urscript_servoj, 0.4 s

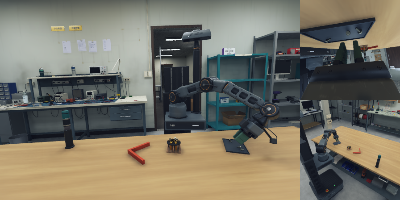R joints -40 65 52 -26 95 143, 516 273 50, -9 -64 -77, 99 -14 0, 20. Torso joints 405. Base. Camera 1251 -54 369, -98 -14 -15, -14 99 -4
servoj([-0.6929, 1.1266, 0.9041, -0.4523, 1.6566, 2.4926])
rq_move(201)
set_torso([0.405])
set_base([0.000, 0.000, 0.0000])

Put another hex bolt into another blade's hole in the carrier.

servoj([-0.6949, 1.1404, 0.9116, -0.4641, 1.6281, 2.4824])
rq_move(185)
